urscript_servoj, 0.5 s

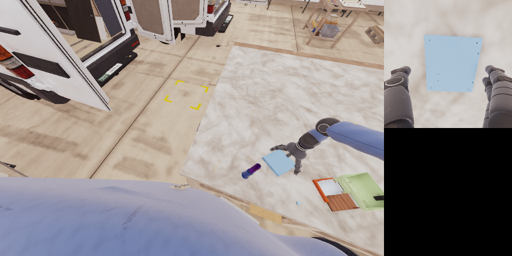R joints 75 59 -107 101 -67 -14 86, 630 -456 71, -6 -5 -100, 70 71 -8, 152, tips 0 -97 174, 15 95 176, -15 95 176. Torso joints 885. Base. Head 21 57. Camera 122 17 928, 51 21 -84, 37 -93 -1
servoj([1.3023, 1.0219, -1.8600, 1.7593, -1.1638, -0.2400, 1.4995])
rq_move(0)
set_thumb([0.000, -0.097, 0.174])
set_index([0.015, 0.095, 0.176])
set_middle([-0.015, 0.095, 0.176])
set_torso([0.885])
set_base([0.000, 0.000, 0.0000])
set_head([0.3752, 0.9878])

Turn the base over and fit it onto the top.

servoj([1.2801, 1.0033, -1.8612, 1.7286, -1.1421, -0.2435, 1.4776])
set_index([0.015, 0.095, 0.175])
set_middle([-0.015, 0.095, 0.175])
set_base([0.000, 0.000, -0.0001])
